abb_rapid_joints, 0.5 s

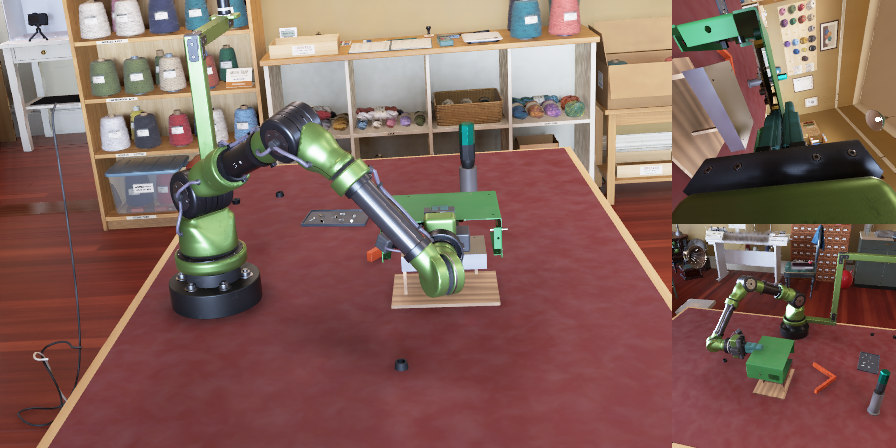R joints 46 58 16 81 8 136 -98, 419 -70 167, 4 100 7, 0 -7 100, 6. Camera 380 -1506 680, -9 94 -34, 99 7 -8
MoveAbsJ [45.6,57.8,16.2,81.4,7.5,135.7,-98.0], vmax, fine, tool0;
g_MoveTo 6.1;

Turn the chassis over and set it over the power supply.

MoveAbsJ [45.4,63.6,16.3,78.9,7.1,134.1,-99.2], vmax, fine, tool0;
g_MoveTo 0.0;
